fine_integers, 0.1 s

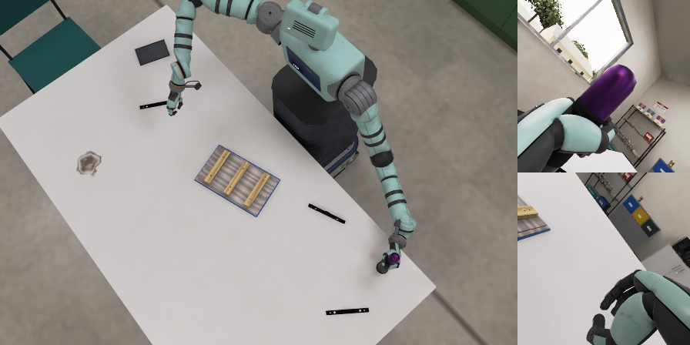R 550 -296 127, 0 0 -100, 97 25 0, 3, tips 15 28 90, 15 51 92, 6 37 62. L 384 716 166, 96 -27 11, -26 -96 -12, 0, tips 31 -54 86, 16 -28 62, 4 -27 61. Base. Camera 830 697 1909, -19 -29 -94, -76 64 -5
54977,-29585,12709,19210,24814,-27,261,1508,2839,9022,1537,5063,9164,560,3659,6182,38429,71556,16558,19846,-4041,22462,0,3058,-5402,8611,1632,-2838,6164,427,-2741,6087,0,0,0

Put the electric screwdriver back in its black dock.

54938,-29607,12727,19213,24820,-17,258,1514,2922,9026,1536,5015,9157,559,3660,6193,38292,71645,16482,19782,-4079,22546,0,2958,-5202,8811,1732,-3138,5964,427,-3141,5687,0,-5,0
